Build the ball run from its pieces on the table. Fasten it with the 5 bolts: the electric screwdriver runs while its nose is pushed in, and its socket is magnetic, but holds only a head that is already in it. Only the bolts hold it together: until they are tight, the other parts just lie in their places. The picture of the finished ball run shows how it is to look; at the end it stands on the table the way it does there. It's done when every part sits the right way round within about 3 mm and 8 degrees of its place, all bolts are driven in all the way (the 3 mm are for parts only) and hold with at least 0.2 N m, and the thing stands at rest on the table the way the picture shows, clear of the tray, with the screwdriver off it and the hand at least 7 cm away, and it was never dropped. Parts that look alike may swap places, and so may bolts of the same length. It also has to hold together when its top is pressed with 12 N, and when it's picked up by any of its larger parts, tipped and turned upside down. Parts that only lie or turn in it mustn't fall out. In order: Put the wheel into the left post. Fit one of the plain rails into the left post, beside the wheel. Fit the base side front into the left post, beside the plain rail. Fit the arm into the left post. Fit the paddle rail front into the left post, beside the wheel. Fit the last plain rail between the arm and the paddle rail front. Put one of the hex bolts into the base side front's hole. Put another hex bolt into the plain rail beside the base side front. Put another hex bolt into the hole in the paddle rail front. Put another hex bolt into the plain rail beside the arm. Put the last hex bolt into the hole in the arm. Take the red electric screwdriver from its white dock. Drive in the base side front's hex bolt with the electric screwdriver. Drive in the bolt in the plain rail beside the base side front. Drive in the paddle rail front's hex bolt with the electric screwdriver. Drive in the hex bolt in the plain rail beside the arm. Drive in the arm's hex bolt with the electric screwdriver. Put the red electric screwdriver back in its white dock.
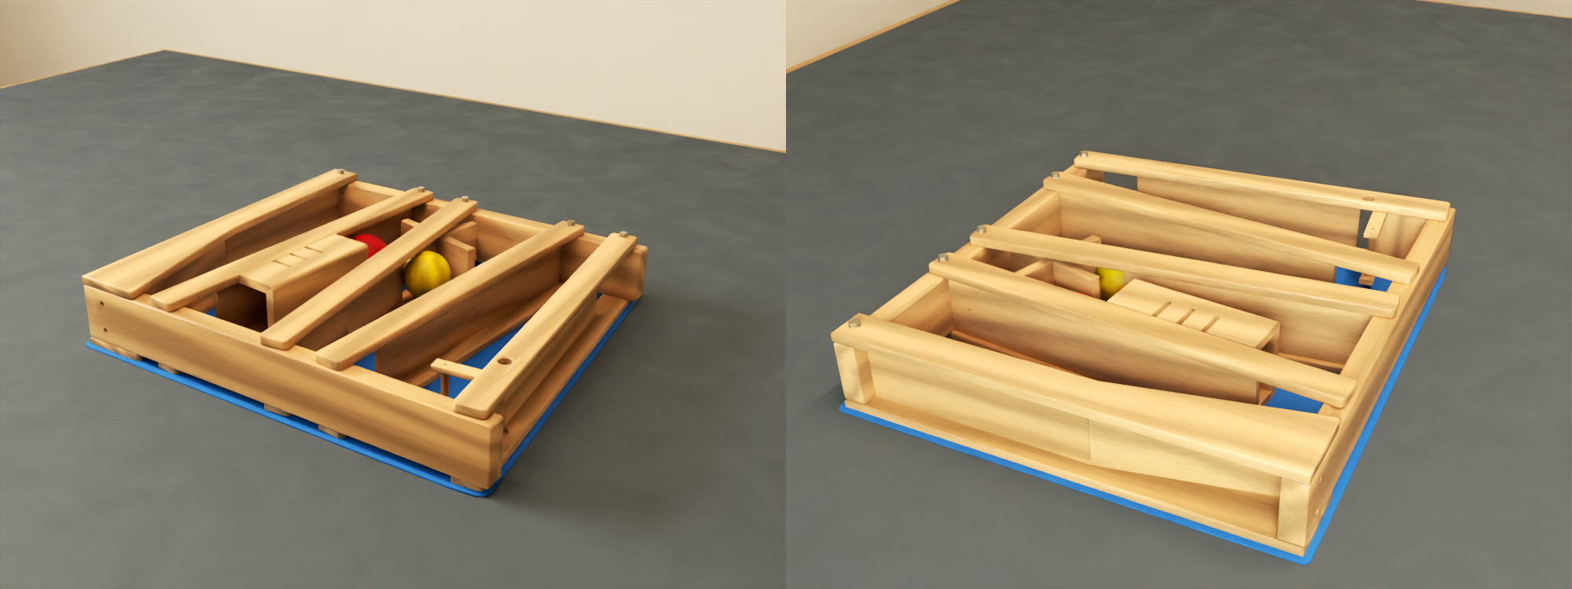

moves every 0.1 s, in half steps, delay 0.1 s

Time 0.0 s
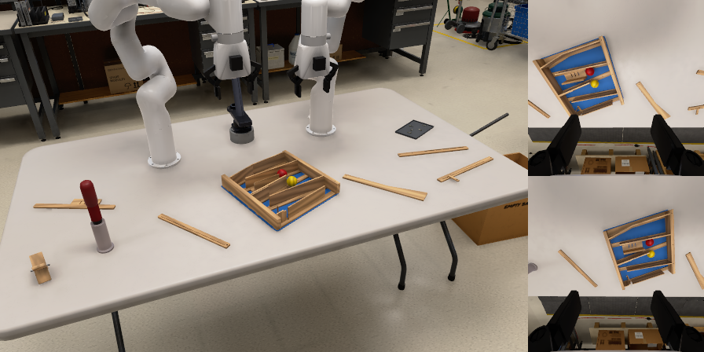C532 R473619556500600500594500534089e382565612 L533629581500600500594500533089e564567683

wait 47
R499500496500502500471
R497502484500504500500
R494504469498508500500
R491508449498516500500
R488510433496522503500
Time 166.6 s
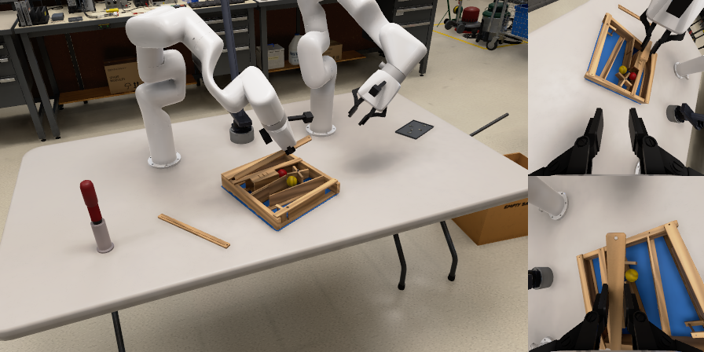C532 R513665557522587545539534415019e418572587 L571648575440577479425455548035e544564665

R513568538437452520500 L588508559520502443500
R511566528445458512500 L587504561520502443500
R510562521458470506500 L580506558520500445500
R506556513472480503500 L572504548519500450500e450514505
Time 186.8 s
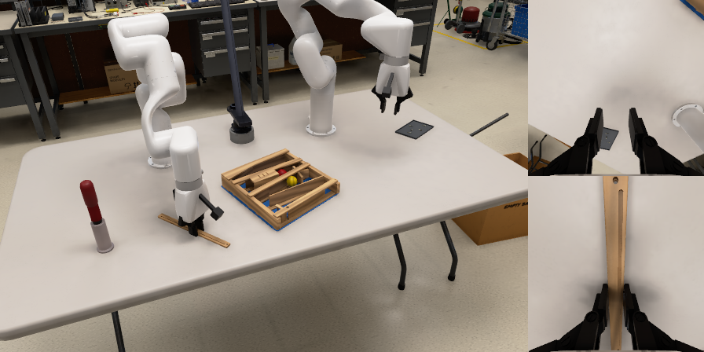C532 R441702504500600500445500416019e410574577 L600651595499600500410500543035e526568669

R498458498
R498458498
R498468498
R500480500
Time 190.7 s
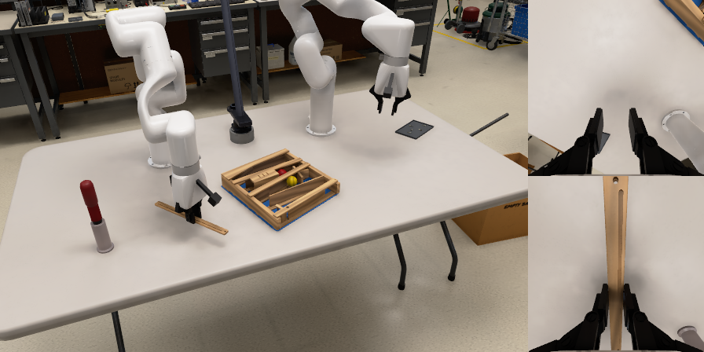C532 R441689504500600500445500417019e407570584 L596650593493600499406493532035e527568669

R520430510501530516500 L427498469502438542500
R533422512503548526500 L417498467507432548500e516496485
R544420516505564536500 L417500467513432550500
R551426521510574541500 L416500465519434549500
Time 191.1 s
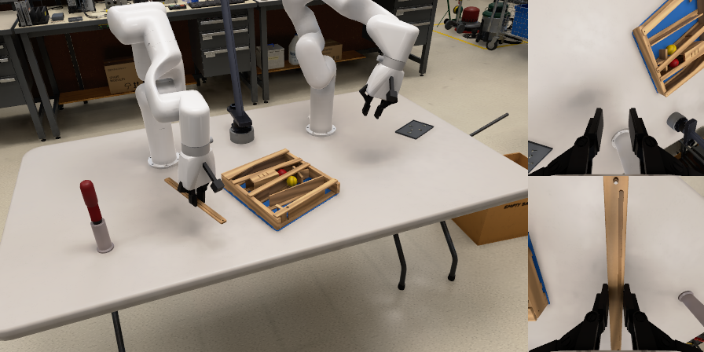C532 R446674506487599501425491434019e407568590 L581650587465594493407465488035e530567666

R550438527516578542500 L418502464526436550500
R548450530522582541500 L418502462530438553500
R551466533528584540500 L420498462535438555500
R551480535533582535500 L424496465538442554500
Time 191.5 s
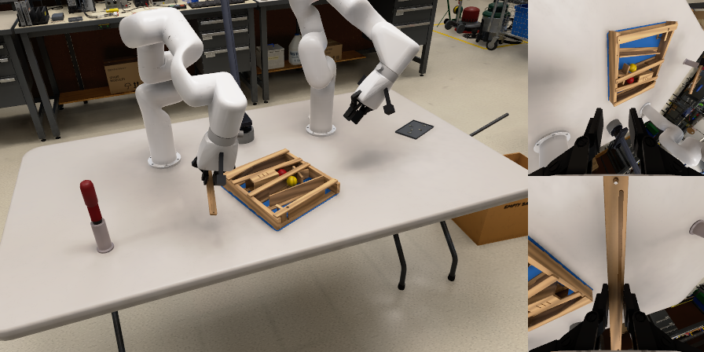C532 R456662512467591525406472481019e417574582 L564650579439578487441444442035e536565664

R554488537538582530500 L426496465545446555500
R556488537541582523500 L435498467549450554500
R554484537546584516500 L441498468553454553500
R555474535547584510500 L444496470557458555500
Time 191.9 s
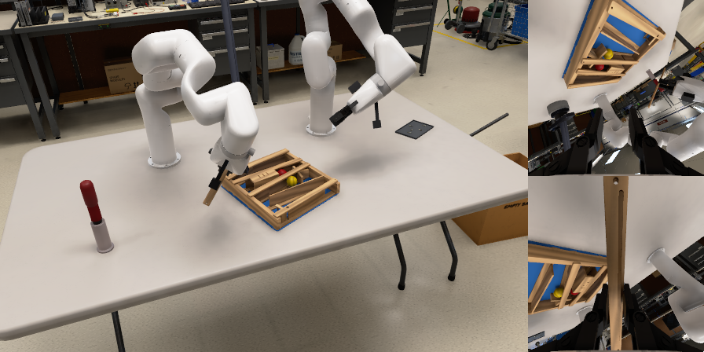C532 R467658519478574563416453526019e427590566 L550649572419556482489456411035e545564661

R557466532547584501500 L446492469559462554500
R557460532546584494500 L449486469561464554500
R556454528545586488500 L453484468563468553500
R558452528541584482500 L460484469562472552500
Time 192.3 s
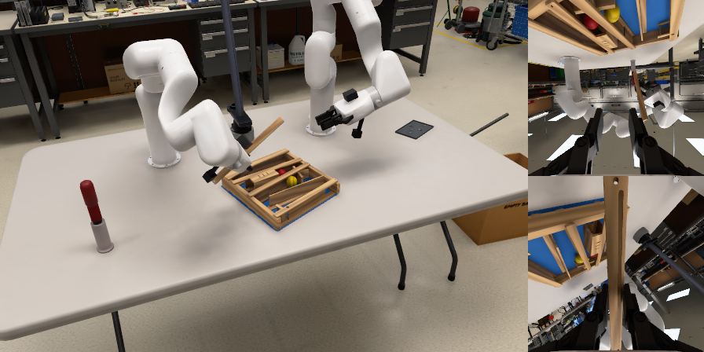C532 R479651527522549584440439551019e422592561 L539647565408531477524501403035e556565657

R560454530538584477500 L468486467564476551500
R561458531538586473500 L468488467564478551500
R554458531531582470500 L466488468555482543500e538512485
R552464529525574471500 L460490469543488535500
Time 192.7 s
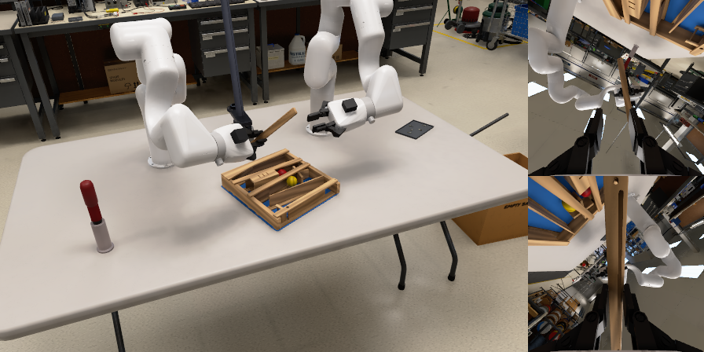C532 R492641533573520566462431562019e412577573 L531644558405508470529553420035e565567652

R551472523516558477500 L458496471528492521500
R549484522511540484500 L457500477516494511500
R542492517504522491500 L463500485
R533498512501510496500 L472500491500498500500
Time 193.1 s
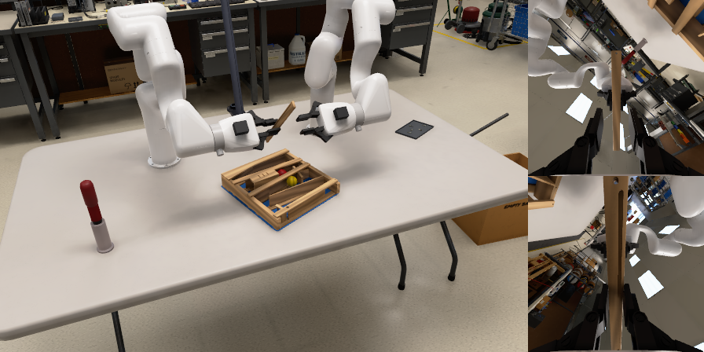C532 R502636538593501537475429566019e407569589 L523643553406500467524571434035e570569649

R522498508 L483500495
R511500502 L491502498
L498500498500500500500
hold
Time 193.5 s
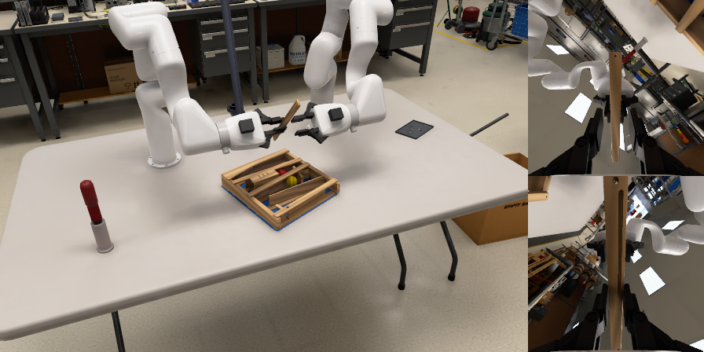C532 R506636540594500534476429567019e407568590 L519643552406500466524571433035e569569649

hold
hold
R500500500
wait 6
L498500498
L487502496
L475502495
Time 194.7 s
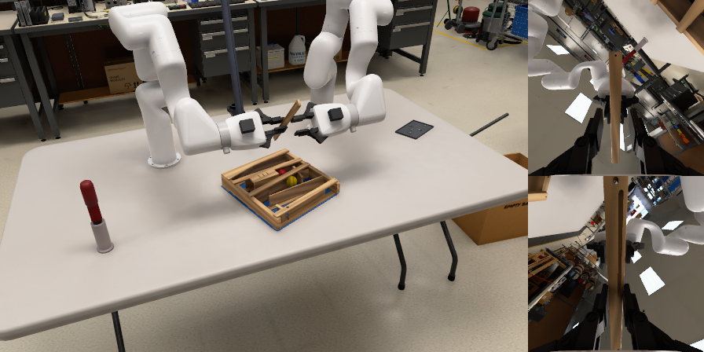C532 R507636540594500534476429567019e407568590 L519643551406500466524571433035e569569649

L466500492
L463500488500500498500
L465498488
L474498491
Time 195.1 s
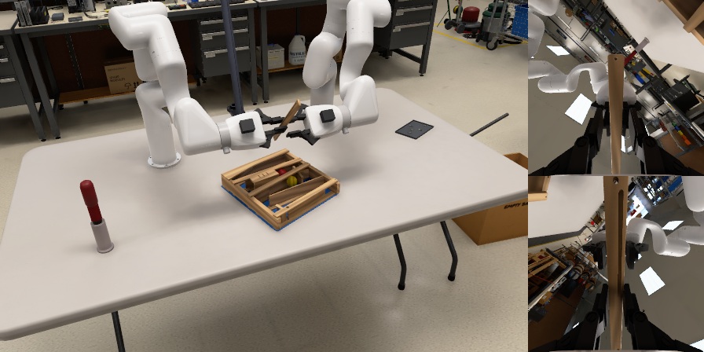C532 R507636540594500534476429567019e407568590 L512643550406501467524570433035e569569647

L485500495
L491500498
L498500498
hold
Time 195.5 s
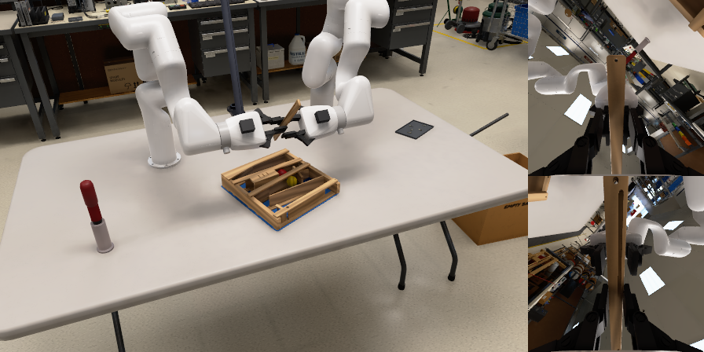C532 R507636540594500534476429567019e407568590 L509643549406501467524570433035e568569646

L500500500500500500474
hold
hold
hold
hold
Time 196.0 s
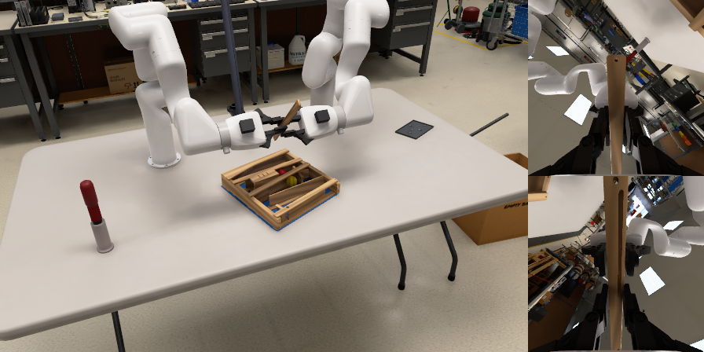C532 R507636540594500534476429566019e407568590 L509643549406501467524570433022e568569646

L500500500
hold
hold
hold
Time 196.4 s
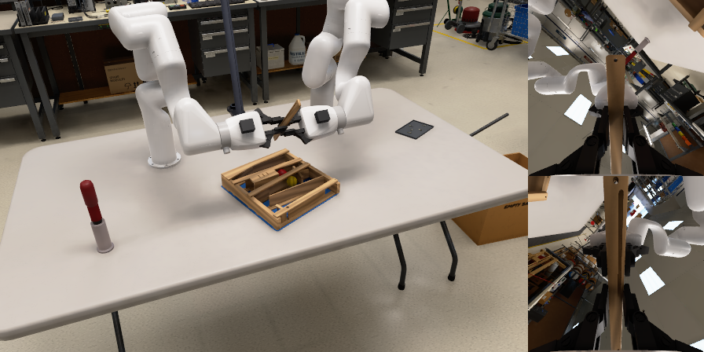C532 R507636540594500534476429566019e407568590 L509643548406501467524570433019e568569646

hold
hold
hold
hold
hold
R500500500500500500516
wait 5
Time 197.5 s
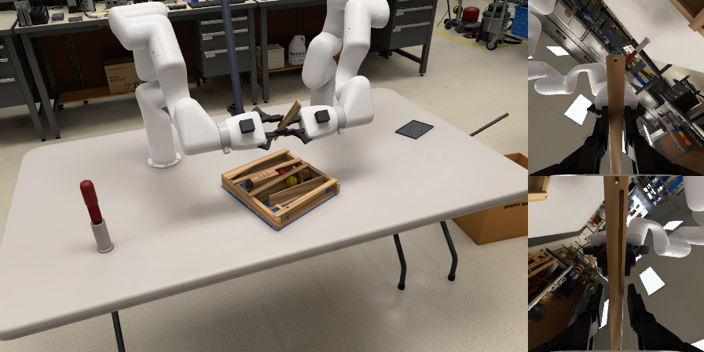C532 R507636540594500534476429566036e407568590 L509643549406501467524570433019e568569646

R498500498
R491500498
R476500492
R455500486
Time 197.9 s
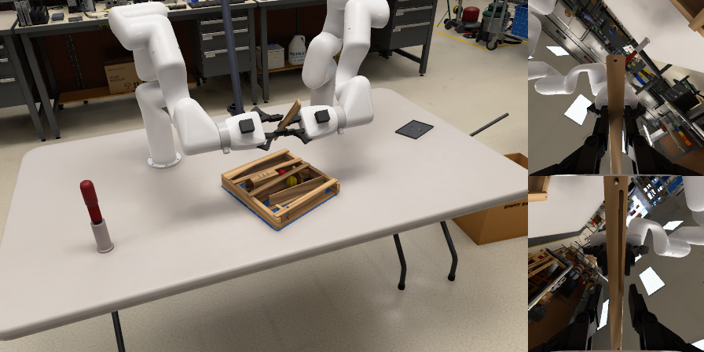C532 R506636540594500534476429566035e407568590 L509643549406501467524570433019e568569646

R436498475
R425496469
R430496472
R443498478
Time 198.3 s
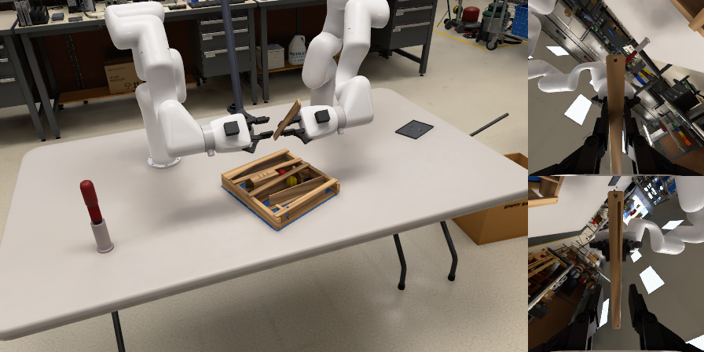C532 R494635535594500534476429567035e404568590 L509643548406501467524570433019e568569646

R470498489
R487500496
hold
hold
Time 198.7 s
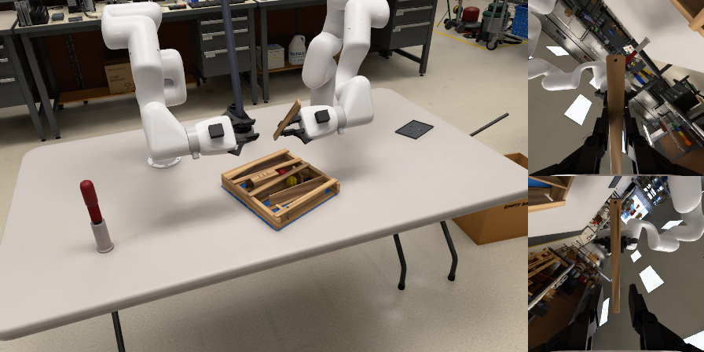C532 R486635532594500534476429567035e403568590 L509643549406501467524570433019e568569646

R500500500
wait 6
R498500498500500502523 L500502500500500498500
R491500494499496504500 L504508499502502491500
R479498488496492511500 L508518501505508481500
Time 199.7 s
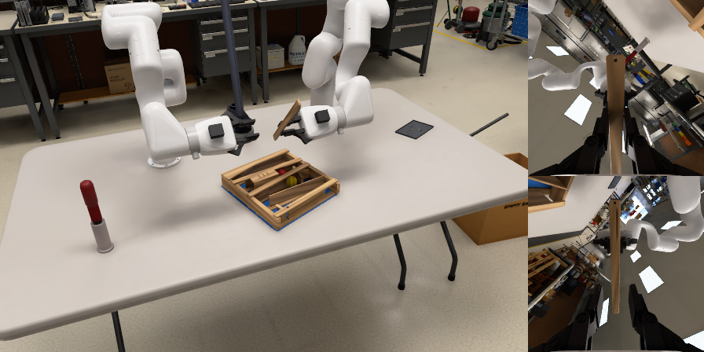C532 R486635532594501535476429566035e403568589 L509643548406501467524570433019e568569646

R459500477493484520500 L514532501510514464500
R441498466489478528500 L521546504515520446500
R421498456486472535500 L527554503514524432500
R410496454483468538500 L533562504514526420500
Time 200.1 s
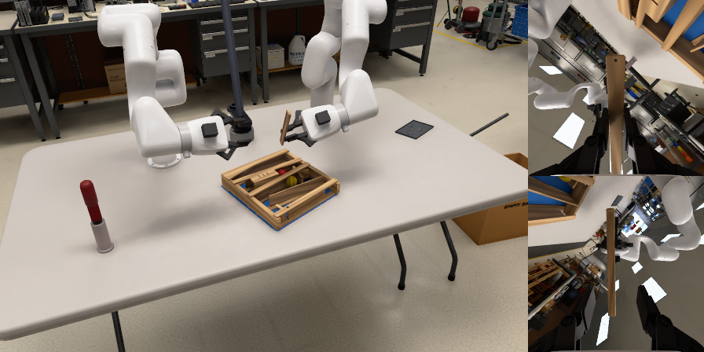C532 R478635528589514543478429567059e402568587 L512650549406525476534568435019e565568647

R403500451479466540500 L533566504511528415500
R404504453479466539500 L536566499506528413500
R405508457476466537500 L536566497502528414500
R400512455474466535500 L536564497499528415500
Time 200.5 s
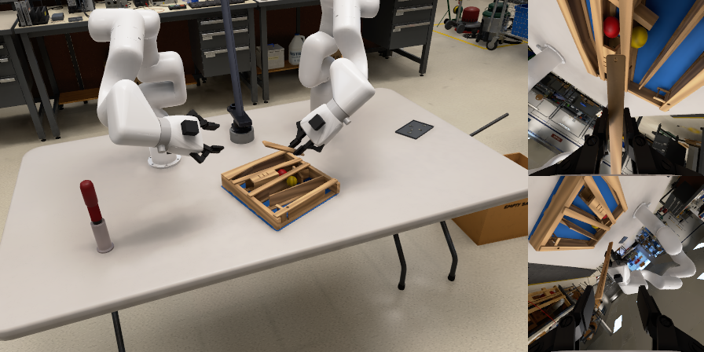C532 R459635518570543557481434573058e402572580 L519663550433574496555546430019e561568646

R405504457472466534500 L532562498494526422500
R405500457471466532500 L529562501491524430500
R403498461469466530500 L521558504492520445500
R400504464467466529500 L515554503493514461500
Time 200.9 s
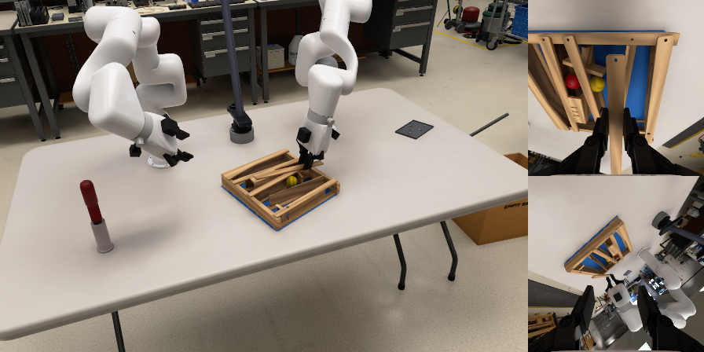C532 R439636509543568559478444580058e403575574 L526676549481598502557513419019e558569641

R399504462466466527500 L509550504496508478500
R399502460464466525500 L505540503
R399502460461466521500 L501526504500500498500
R399500462459466520500 L500512502
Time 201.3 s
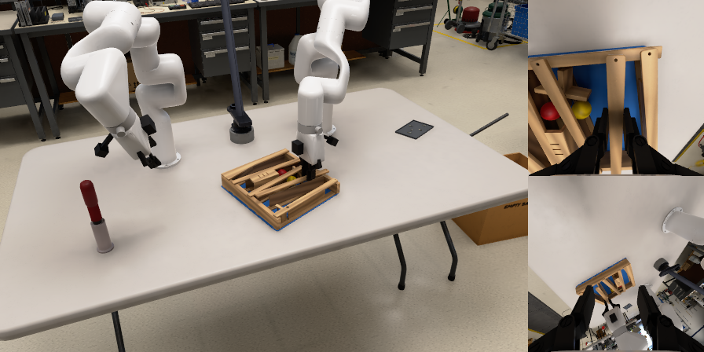C532 R418637501516587547468459586058e402574575 L528686549500600500552500415019e557571636

R398504466461468517500 L500504502
R397502468458466516500
R396502475458468514500
R403502479457468512500 L500500500
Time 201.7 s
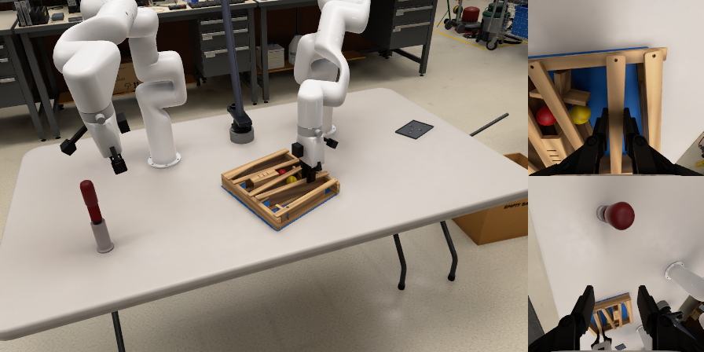C532 R396637493497597523451479585058e399569585 L528688550500600499553499415019e557572635

R417510483465474507500
R438518485472478505500
R460526491480486504500
R479526496486492503500
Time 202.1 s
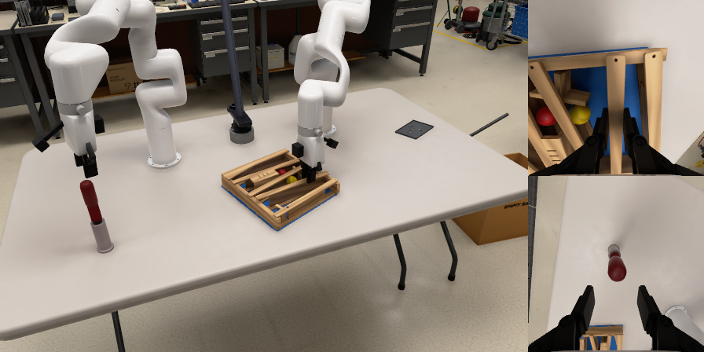C532 R379639489490599497436496577058e395565597 L528688550500600499553499415019e557572635

R492522499
R500514498
hold
hold
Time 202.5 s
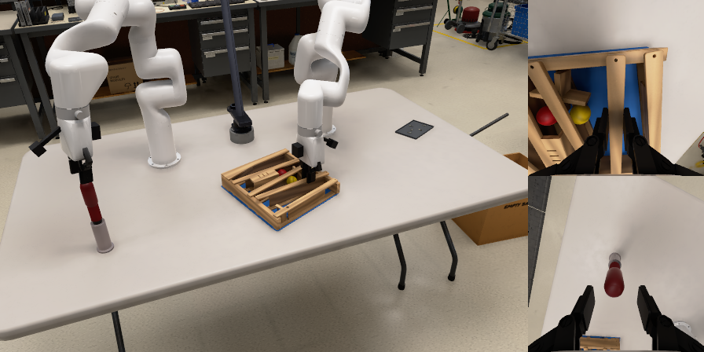C532 R376643488489599491434500575058e394565599 L528688550500600499553499415019e557572635

R500500500
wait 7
L502504500
L504506499
L504508501500500502500
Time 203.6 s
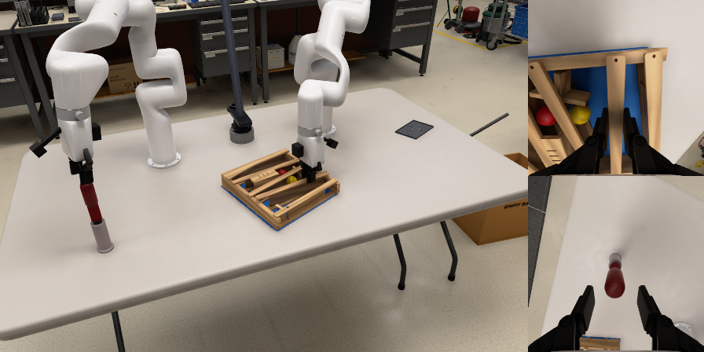C532 R376643488489599491434500575058e394565599 L528688549500600499553499415019e557572635

L500506500
hold
L498502498
L500504500498500500500
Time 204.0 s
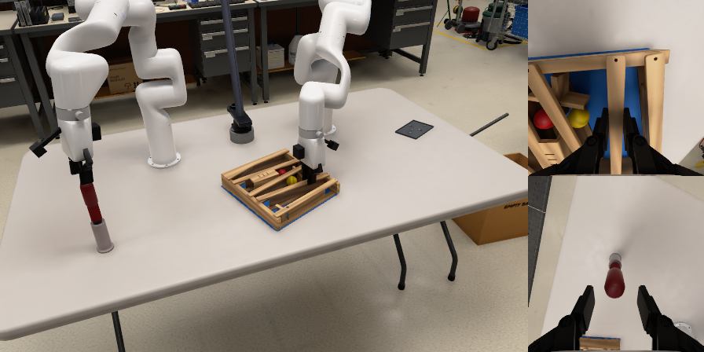C532 R376643488489599491434500575058e394565599 L529689550499600500553500415019e557572635

hold
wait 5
L500504502
L499506504
hold
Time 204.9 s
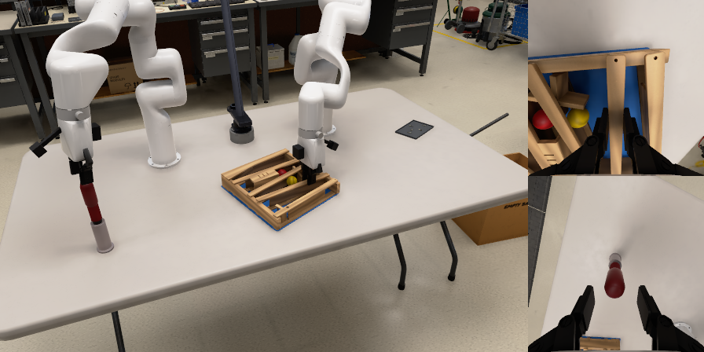C532 R376643488489599491434500575058e394565599 L529689550500600499553499415019e557572635

L499506506
L497506507
L497508507
L497508507
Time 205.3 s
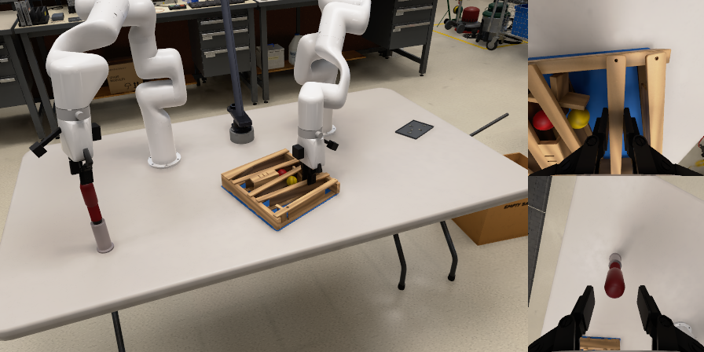C532 R376643488489599491434500575058e394565599 L529690550500600499553499415019e557572635

hold
L496508509
hold
L496508509
L494506509
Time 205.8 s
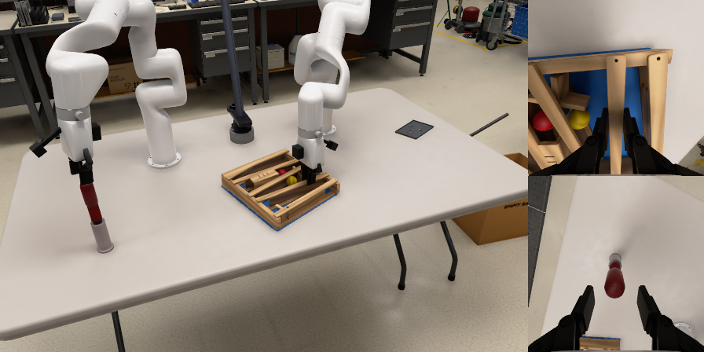C532 R376643488489599491434500575058e394565599 L529690550500600498553498415019e557572635

L495506507
L495508505
L496510503
L498508500
L498508498502500500500
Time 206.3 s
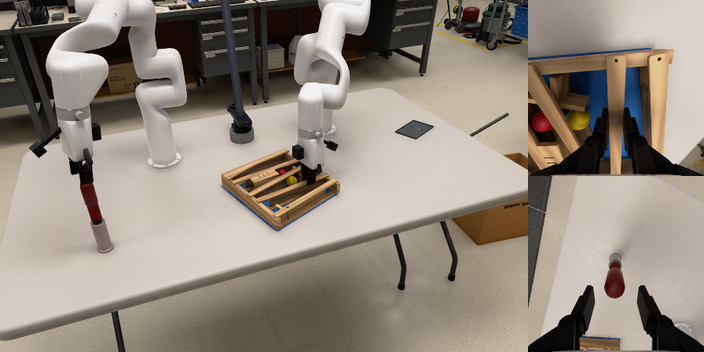C532 R376643488489599491434500575058e394565599 L529690550500600498553499415019e557572635

L499508496
L498506498502500498500
L496506499502500498500
L494504501
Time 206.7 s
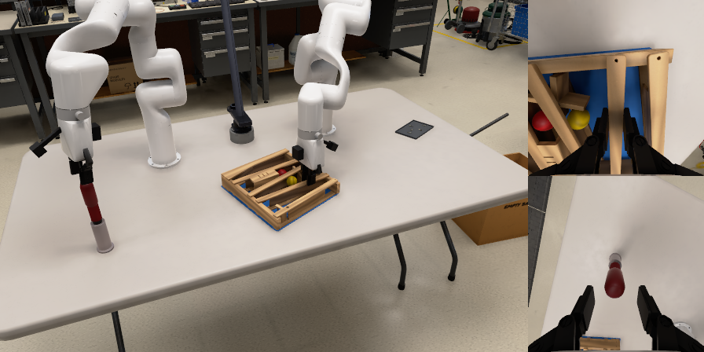C532 R376643488489599491434500575058e394565599 L528690550500600500553500415019e557572634

L492504503
L494504503
L498504500
L498506500
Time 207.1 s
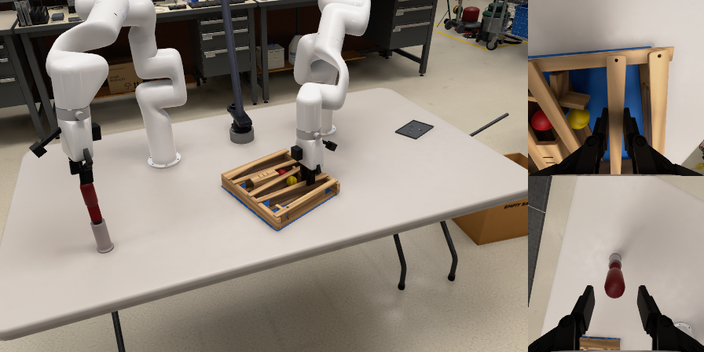C532 R376643488489599491434500575058e394565599 L528690550501600500553499415019e557572634

L498506502
L499506504
L499506506
L499506508
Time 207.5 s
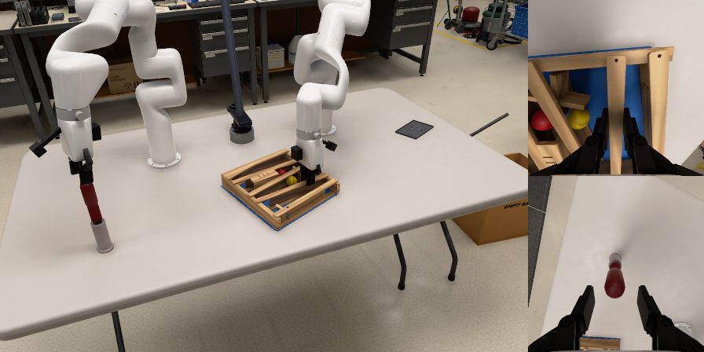C532 R376643488489599491434500575058e394565599 L528690550501600500553499415019e557572634

hold
L499508508
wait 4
Le447492510
hold
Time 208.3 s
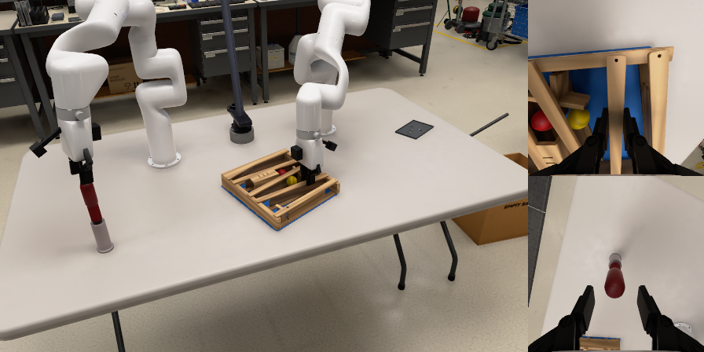C532 R376643488489599491434500575058e394565599 L528690550501600499553499415019e557572634

hold
L498506509
hold
L499506508
L501506506
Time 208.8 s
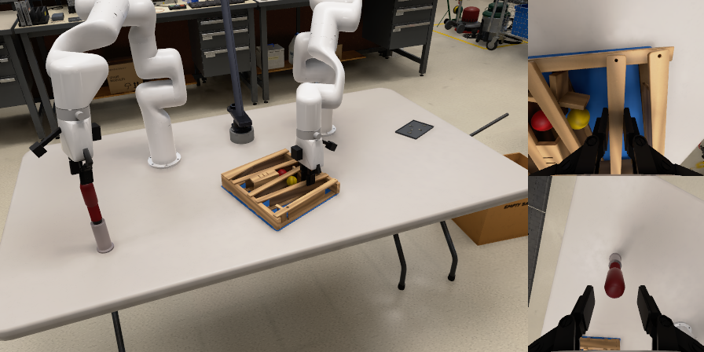C532 R376643488489599491434500575058e394565599 L528690550501600499553499415019e550571635

L501504504502500500514
L501504504502500500512
hold
hold
hold
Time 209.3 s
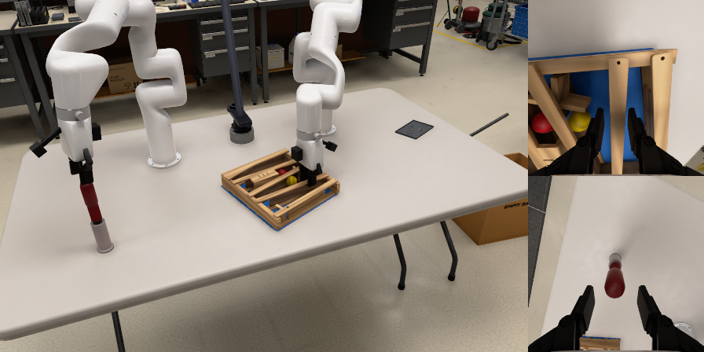C532 R376643488489599491434500575058e394565599 L528691550501600500553500415033e550571635

L502496500
L502488500
L500476500
L496466501
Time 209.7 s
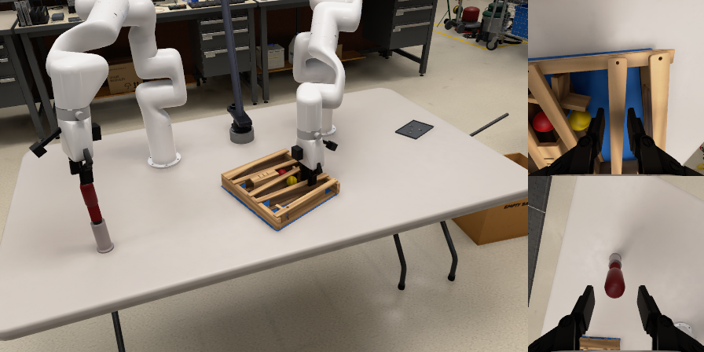C532 R376643488489599491434500575058e394565599 L528690550501600500553499415031e550571636

L498458502
L498458502
L500466500
L500480500
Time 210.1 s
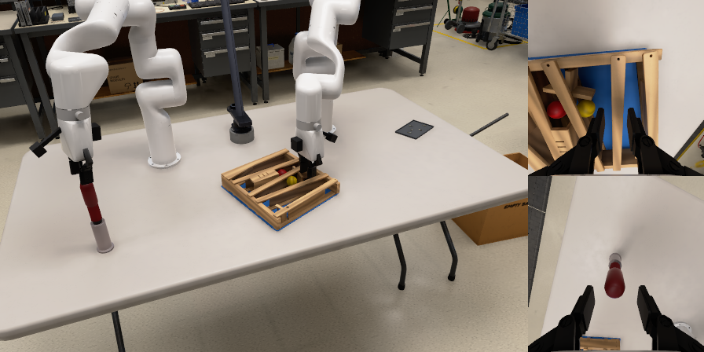C532 R376643488489599491434500575058e394565599 L528682551501600499553499415031e550569641

L502490500
hold
hold
hold
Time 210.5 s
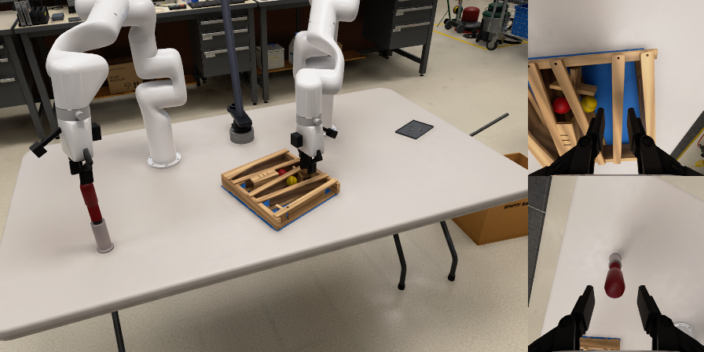C532 R376643488489599491434500575058e394565599 L528679551501600500553499415031e550569642

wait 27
L502496502
L508490501500500500481
L523486506
L542484517
L561488531
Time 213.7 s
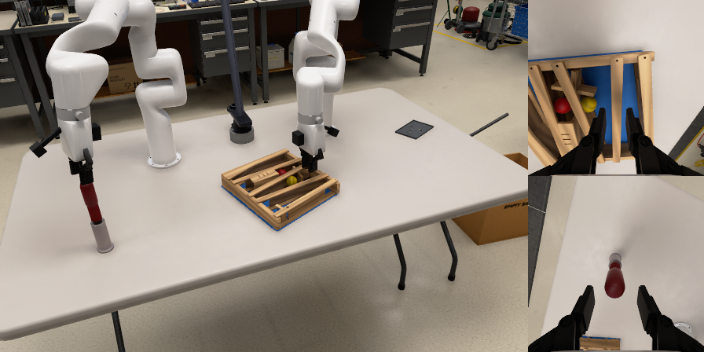C532 R376643488489599491434500575058e394565599 L530678551501600500553499415023e550568644

L577494541
L588500549
L593500550
L593498550
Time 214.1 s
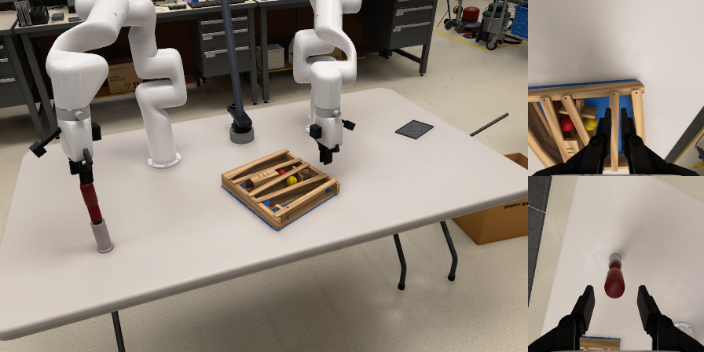C532 R376643488489599491434500575058e394565599 L545676559501600500553499415012e550565653

L591502554
L585502553
L588502557
L582500558
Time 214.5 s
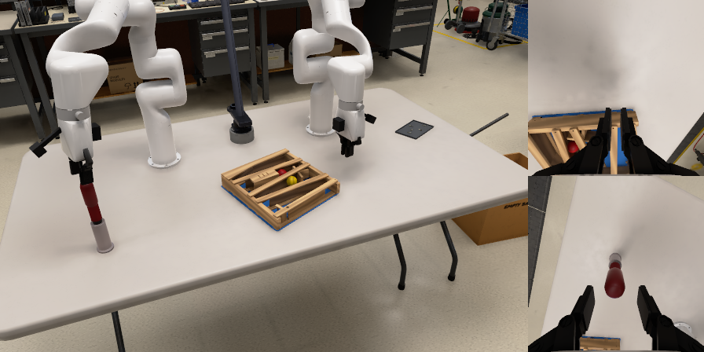C532 R376643488489599491434500575058e394565599 L564676570501600500553499415012e550564662

L583496564500500500500
L581498564
L581500562
L585502564
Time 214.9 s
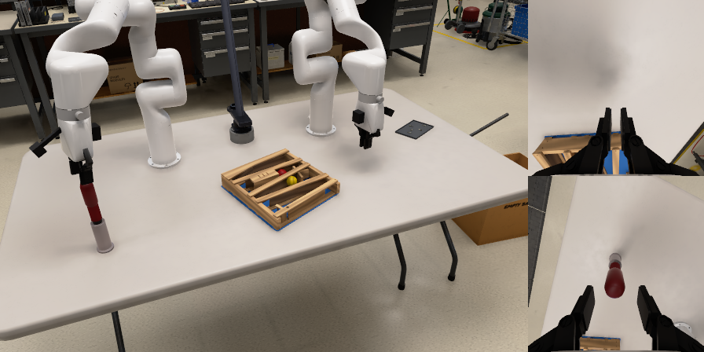C532 R376643488489599491434500575058e394565599 L581676583500600499552499415012e549564671

L583502564
L580500571
L573500576
L574498580
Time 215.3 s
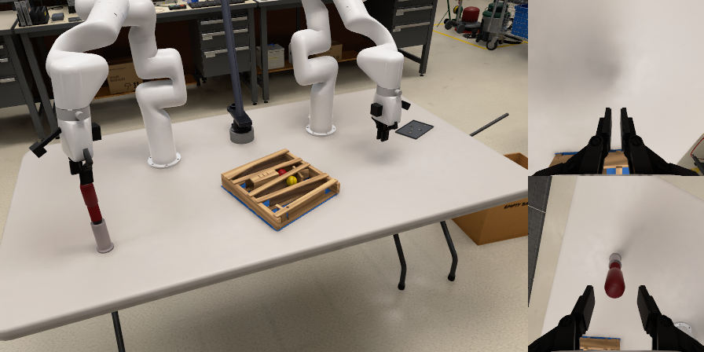C532 R376643488489599491434500575058e394565599 L599676597500600500552500415012e548564675

L577502585
L575500586
L573498586
L569498587
